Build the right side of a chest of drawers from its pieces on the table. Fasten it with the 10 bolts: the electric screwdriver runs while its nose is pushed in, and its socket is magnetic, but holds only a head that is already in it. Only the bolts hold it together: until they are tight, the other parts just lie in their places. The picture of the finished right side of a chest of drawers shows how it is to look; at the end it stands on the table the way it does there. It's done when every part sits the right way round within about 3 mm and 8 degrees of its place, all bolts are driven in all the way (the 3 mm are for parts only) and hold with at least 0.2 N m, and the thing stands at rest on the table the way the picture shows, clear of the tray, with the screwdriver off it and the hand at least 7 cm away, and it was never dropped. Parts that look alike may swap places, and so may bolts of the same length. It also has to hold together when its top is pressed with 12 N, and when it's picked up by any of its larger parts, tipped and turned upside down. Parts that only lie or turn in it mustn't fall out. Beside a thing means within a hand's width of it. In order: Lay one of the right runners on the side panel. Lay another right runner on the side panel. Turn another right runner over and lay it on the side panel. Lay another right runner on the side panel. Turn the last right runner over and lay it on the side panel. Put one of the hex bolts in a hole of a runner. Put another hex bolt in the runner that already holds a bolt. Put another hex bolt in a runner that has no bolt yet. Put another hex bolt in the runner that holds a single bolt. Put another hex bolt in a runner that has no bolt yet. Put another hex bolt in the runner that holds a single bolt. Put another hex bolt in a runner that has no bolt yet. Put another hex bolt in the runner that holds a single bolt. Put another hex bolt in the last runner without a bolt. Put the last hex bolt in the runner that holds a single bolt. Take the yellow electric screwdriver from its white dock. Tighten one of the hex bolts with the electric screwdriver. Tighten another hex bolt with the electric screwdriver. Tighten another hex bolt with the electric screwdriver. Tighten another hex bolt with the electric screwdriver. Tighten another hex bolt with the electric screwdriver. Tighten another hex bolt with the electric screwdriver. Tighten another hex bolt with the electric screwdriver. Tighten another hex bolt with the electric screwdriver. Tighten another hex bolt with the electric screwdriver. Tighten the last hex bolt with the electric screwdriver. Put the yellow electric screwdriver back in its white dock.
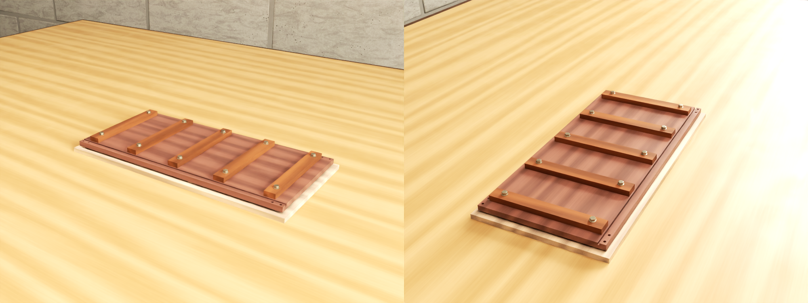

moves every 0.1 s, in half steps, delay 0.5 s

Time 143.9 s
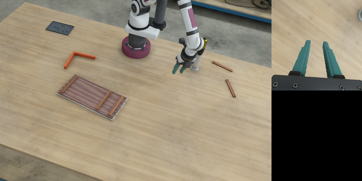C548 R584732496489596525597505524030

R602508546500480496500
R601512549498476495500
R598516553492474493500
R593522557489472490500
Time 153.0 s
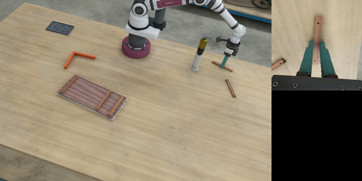C548 R652753533501600497557502582014

R438474420517534519500
R432480421516532517500
R424484424515532515500
R418484429514530511500
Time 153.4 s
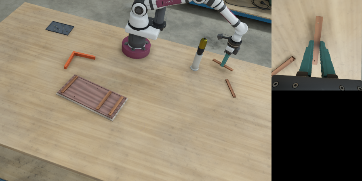C548 R647746526495600502568501573014

R415484433511530510500
R411484439510528509500
R407486443508526507500
R403486449504524505500
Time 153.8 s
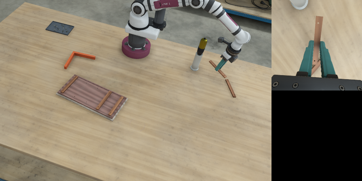C548 R633741510487598517583502556014

R400488453502524504500
R399492460501522502500
R397494465499520503500
R396494472495518502500
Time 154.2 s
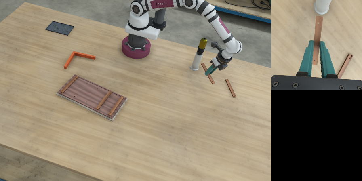C548 R614738498488596527593502537014

R394494478493516503500
R392496483492516501500
R391498485490514502500
R391500485489514500500
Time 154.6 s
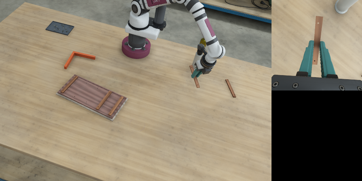C548 R594736490492595529598501522014

R389502486490514502500
R388504489490514502500
R388504489488512503500
R388502489488512503500
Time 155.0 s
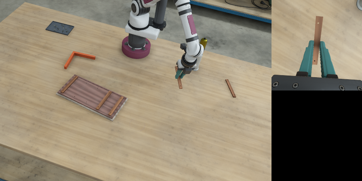C548 R571735486496597524599502510014

R388500489491514504500
R389502486491514504500
R388506484491514504500
R388508484491516504500
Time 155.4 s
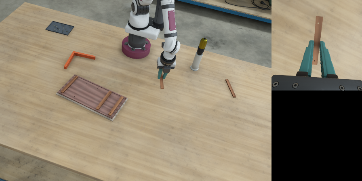C548 R549735483499599517600501500014

R388510484492516506500
R388512484492516506500
R389512486494516505500
R392512485495516504500
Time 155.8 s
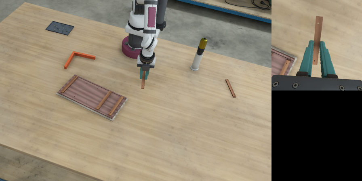C548 R526736481501599510599501490014

R393512482495516504500
R393510480495516504500
R390510479495518504500
R388510480496518506500
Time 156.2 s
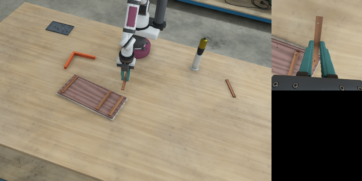C548 R503738478500600505598501478014

R388512480498516505500
R393514480497516503500
R399520480497516503500
R428528486497512503500
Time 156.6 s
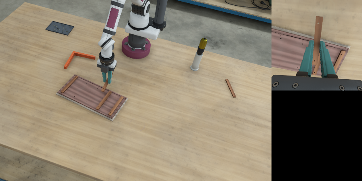C548 R481740474500600502594501466014

R462536493497506503500
R486528498
hold
hold
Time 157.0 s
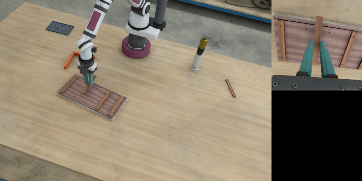C548 R457744470499600501589501454014

hold
hold
hold
hold
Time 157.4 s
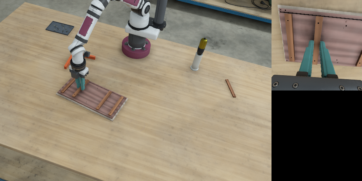C548 R454748470498600500588502453014

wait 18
R499504498
R499506498
R499506498
R499506498499500503500
R499506498
R500506500
hold
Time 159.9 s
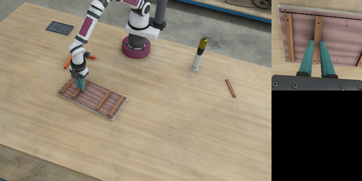C548 R454749470498600500588502453014

hold
hold
hold
hold
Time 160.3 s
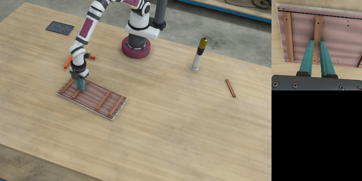C548 R454750469497600500588503453014

hold
hold
hold
hold
hold
hold
hold
hold
hold
hold
hold
hold
hold
hold
hold
hold
hold
hold
hold
hold
hold
hold
hold
R500502500
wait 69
R500500500500500500516
hold
hold
hold
R500496500
R507478501500498500500
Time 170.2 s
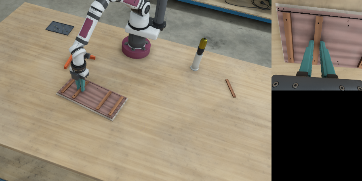C548 R454750469497600500588503453014

R521462502498496501500
R553462507498496501500
R587472514499496498500
R606480516501496497500
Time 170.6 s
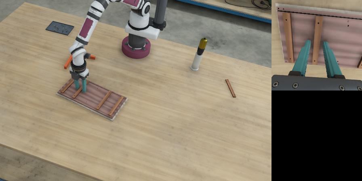C548 R454750469497600500588503453030

R613482517502496499500
R613484517502496499500
R613486517501496497500
R615484517500496496500
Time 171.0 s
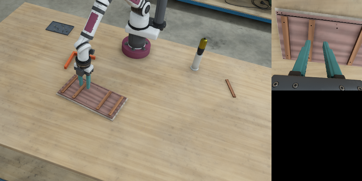C548 R464743471496600498590503456030

R616484518501496497500
R614488519501496497500
R613492517501496497500
R614490515500496496500
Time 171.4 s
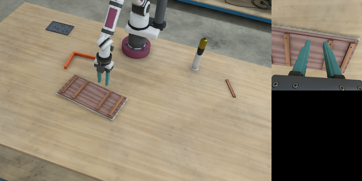C548 R487739474495600498591504458030

R614488515502494495500
R618488515
R622490513503496497500
R618492515503496497500
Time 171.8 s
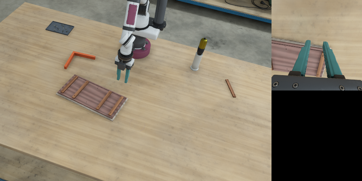C548 R510736477495600498592504461030

R615492517502494495500
R616494518
R617496516502496495500
R616498514505496496500
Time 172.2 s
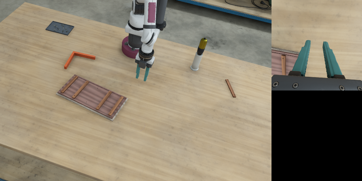C548 R534734480495600499593504464030

R613498513505494496500
R616500514502494495500
R617502518500494496500
R616502518500494496500
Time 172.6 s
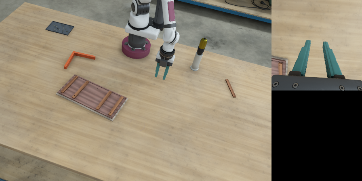C548 R558733483495600499594504467030

R614504519500492496500
R614508519498490496500
R615512521495488498500
R615514523493488499500
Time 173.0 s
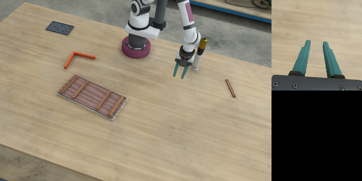C548 R584733487496600500596504471030

R616518525490486498500
R612522529488482497500
R607524533484480498500
R604528537481478497500
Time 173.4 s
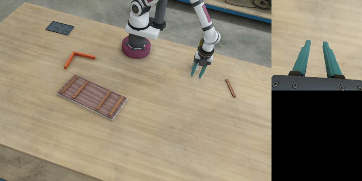C548 R604734490496600498597504477030

R603532539479476496500
R603532539479476496500
R593534537480478496500
R564538526487484495500
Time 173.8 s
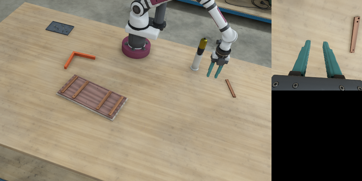C548 R627738495495599489599504488030

R534536513494490496500
R515522504
R505508502498498496500
hold
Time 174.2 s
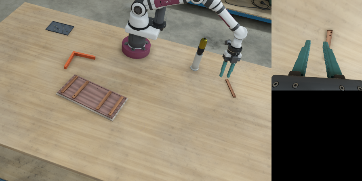C548 R648744503498597475600503504030

hold
R502500499
hold
hold
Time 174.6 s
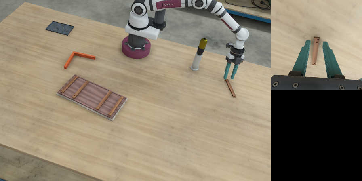C548 R652749504501596472600501508030

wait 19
R497504499
R497512499
R497518499
R499520498
R500514500
R500506500
